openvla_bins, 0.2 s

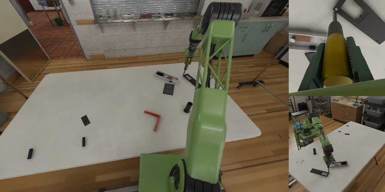R 420 -312 1063, -4 76 64, 98 15 -12, 34. Base. Head 2 48. Camera 746, 0 -67 -74

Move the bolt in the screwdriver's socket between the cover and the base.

128 128 129 128 108 105 0 128 128 128 128 128
